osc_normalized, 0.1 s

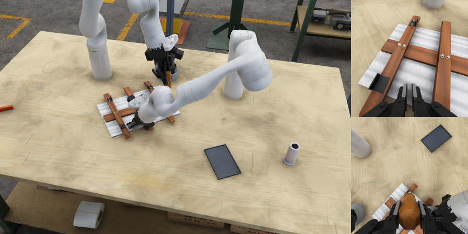R 283 62 229, 3 26 -97, 99 -16 -1, 30. L 374 -58 32, -33 -51 -79, -84 54 0, 8. Camera 1254 307 1014, -69 -15 -71, -21 98 0

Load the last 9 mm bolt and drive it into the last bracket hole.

[0.000, 0.000, 0.000, 0.000, 0.000, 0.000, 1.00, 0.000, 0.000, 0.000, 0.000, 0.000, 0.000, 0.79]
